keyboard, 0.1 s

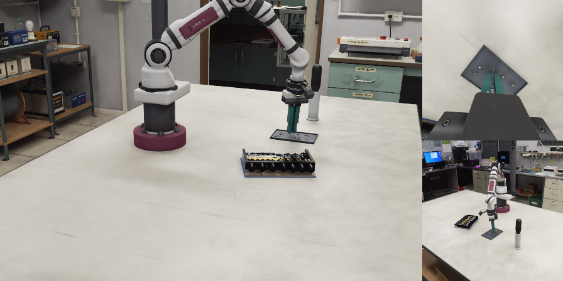R 280 505 1571, -2 100 8, 97 0 26, 6. Camera 532, 0 33 94, 100 -1 0

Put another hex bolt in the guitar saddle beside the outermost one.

> r17 s7 k2 e2 x6
